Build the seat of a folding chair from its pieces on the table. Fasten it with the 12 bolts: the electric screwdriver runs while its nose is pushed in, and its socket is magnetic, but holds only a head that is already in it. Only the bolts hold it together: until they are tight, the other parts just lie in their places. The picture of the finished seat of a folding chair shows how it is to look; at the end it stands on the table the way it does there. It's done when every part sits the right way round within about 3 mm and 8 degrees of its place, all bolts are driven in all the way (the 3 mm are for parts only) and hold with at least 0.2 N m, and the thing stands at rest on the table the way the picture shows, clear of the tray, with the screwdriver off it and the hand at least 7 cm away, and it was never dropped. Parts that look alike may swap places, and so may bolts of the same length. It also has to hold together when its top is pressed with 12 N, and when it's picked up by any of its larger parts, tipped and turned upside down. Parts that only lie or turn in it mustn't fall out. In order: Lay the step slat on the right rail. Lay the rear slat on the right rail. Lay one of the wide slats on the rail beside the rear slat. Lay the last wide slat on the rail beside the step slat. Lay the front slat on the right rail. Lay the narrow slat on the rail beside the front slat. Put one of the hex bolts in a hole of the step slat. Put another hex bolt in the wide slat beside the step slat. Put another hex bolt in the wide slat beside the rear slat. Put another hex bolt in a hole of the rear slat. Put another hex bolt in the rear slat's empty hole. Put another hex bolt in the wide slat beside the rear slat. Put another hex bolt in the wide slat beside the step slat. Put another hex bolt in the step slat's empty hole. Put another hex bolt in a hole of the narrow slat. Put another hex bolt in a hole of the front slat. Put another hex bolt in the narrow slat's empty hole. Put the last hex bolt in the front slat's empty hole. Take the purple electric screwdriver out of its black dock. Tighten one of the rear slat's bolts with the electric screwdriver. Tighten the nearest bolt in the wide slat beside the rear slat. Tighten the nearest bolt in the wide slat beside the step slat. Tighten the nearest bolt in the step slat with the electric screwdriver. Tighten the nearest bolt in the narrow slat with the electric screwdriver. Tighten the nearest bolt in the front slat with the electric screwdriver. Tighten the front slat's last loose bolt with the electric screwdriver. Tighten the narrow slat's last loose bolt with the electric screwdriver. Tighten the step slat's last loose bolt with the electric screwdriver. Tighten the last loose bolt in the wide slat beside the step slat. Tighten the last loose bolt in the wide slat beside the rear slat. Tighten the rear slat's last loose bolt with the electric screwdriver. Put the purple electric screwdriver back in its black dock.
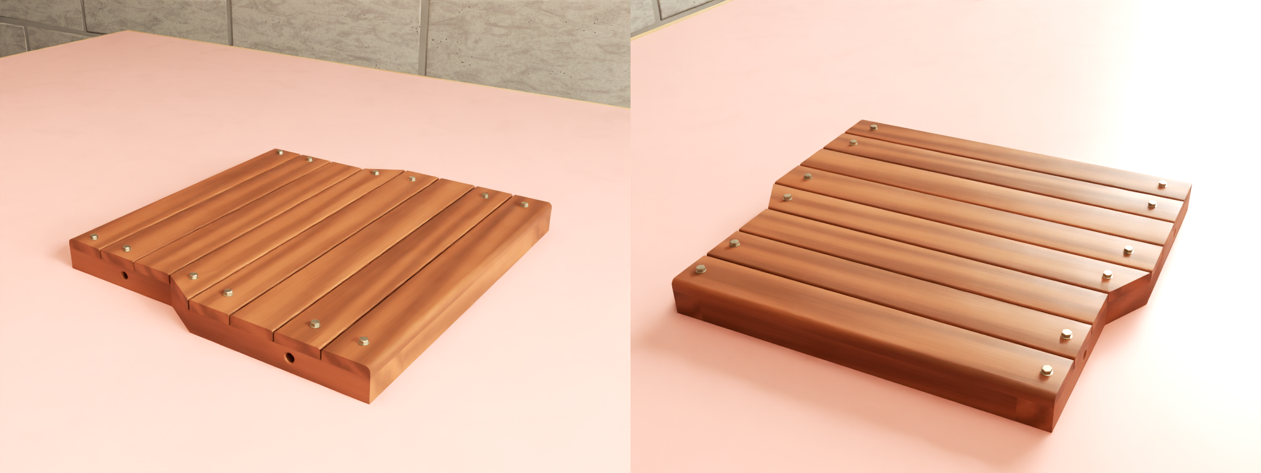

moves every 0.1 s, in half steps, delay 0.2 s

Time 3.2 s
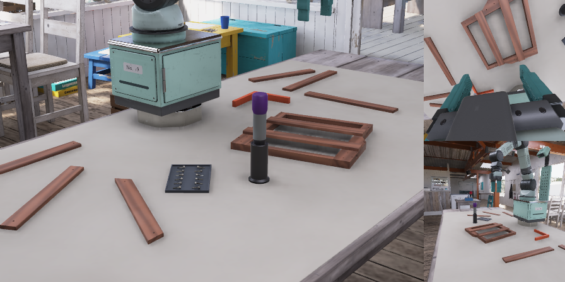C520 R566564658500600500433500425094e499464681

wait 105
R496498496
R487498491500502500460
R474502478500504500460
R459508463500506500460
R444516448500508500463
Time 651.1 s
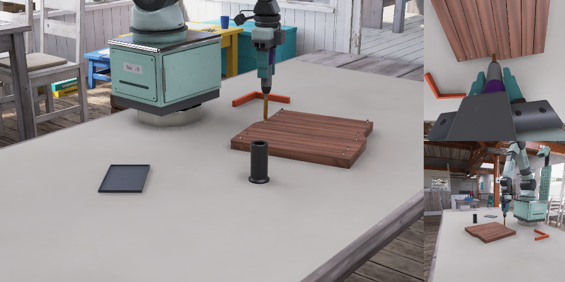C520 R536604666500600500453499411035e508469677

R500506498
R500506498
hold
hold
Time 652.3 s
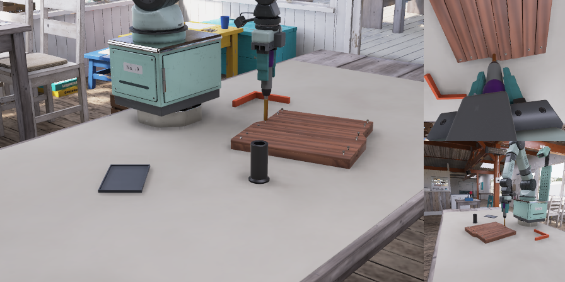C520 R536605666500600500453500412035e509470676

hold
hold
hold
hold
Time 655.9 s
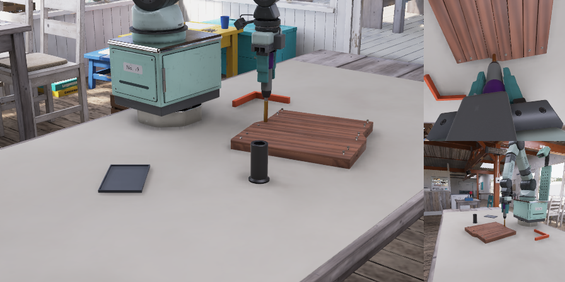C520 R536607666500600500453500412035e510471676

hold
hold
R500506498
hold
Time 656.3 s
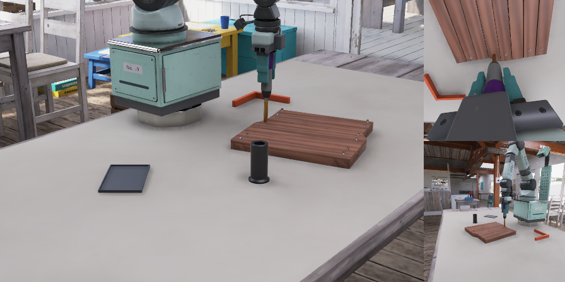C520 R536607666500600500454500411035e510471675

hold
hold
hold
hold
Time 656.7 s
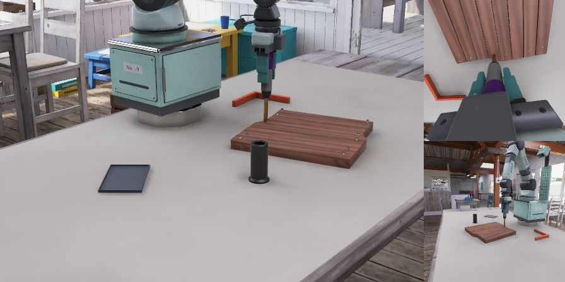C520 R536607666500600500453500412035e510471675

hold
hold
hold
hold
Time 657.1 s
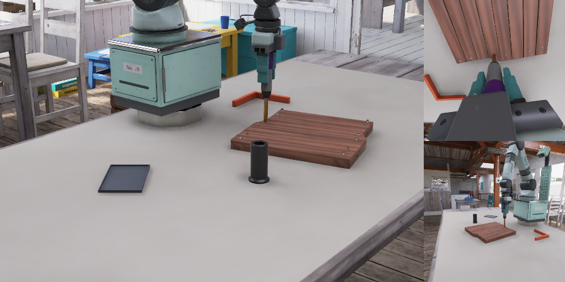C520 R536607666500600500453500412035e510471675

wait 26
R498506500
hold
R500506498
R500506498
hold
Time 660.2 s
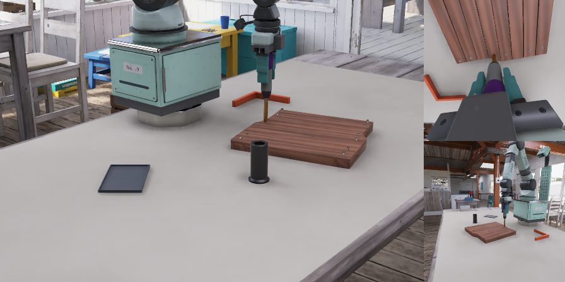C520 R536607666500600500453500412035e510471676

hold
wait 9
R500504498500498500500
R500500498500496500500
R500496500498494500500
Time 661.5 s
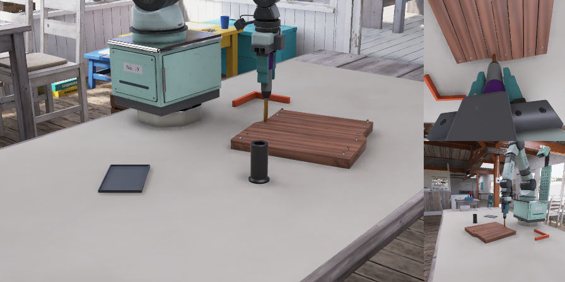C520 R536607666500600500453500412035e510471675

R498492500498494500500
R498488498500494500500
R500482498
R502478504
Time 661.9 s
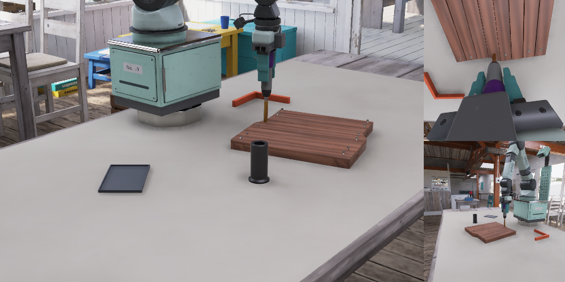C520 R536606666500600500456500410035e509471676

R509484517498502500500
R518490531498504500500
R530496548500506500500
R536498558502506500500
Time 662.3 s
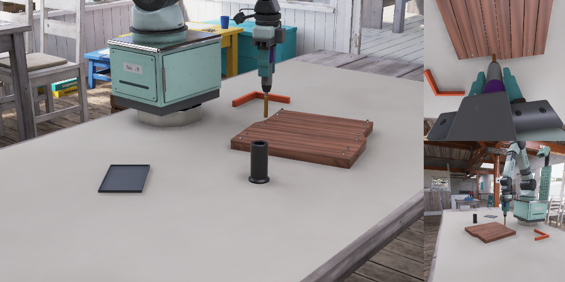C520 R537603667499600500457500410035e507469678

R536500556500506500500
R527502544
R516502525500502498500
R507500510
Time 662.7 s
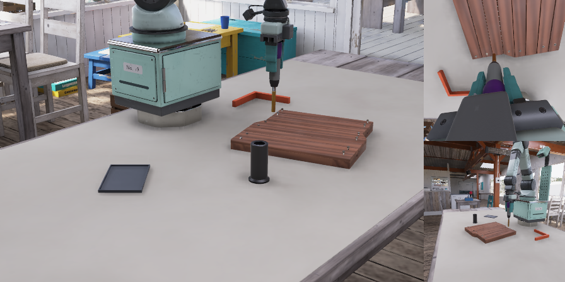C520 R543602678499600500453499412035e510469685

R502500502
hold
R500500500
hold
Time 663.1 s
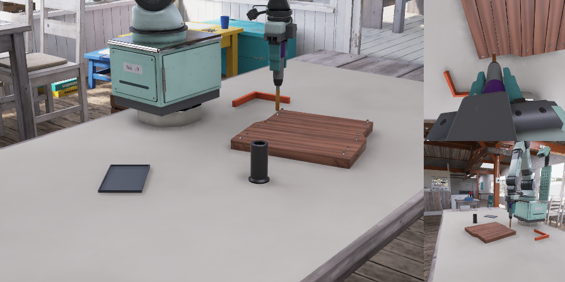C520 R545603681500600500452500412035e512470687

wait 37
R502500500
R502502500
R500504500
R500506500
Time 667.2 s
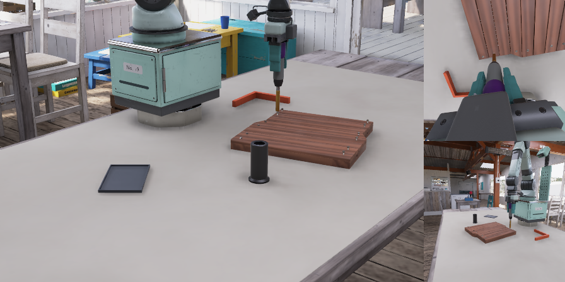C520 R546603681500600500452500412035e512470687

R500508500
R498508500
hold
hold
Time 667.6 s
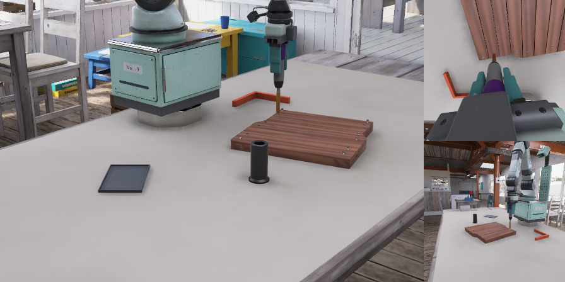C520 R546604681500600500452500412035e513471687

hold
R500506500
hold
R500506500
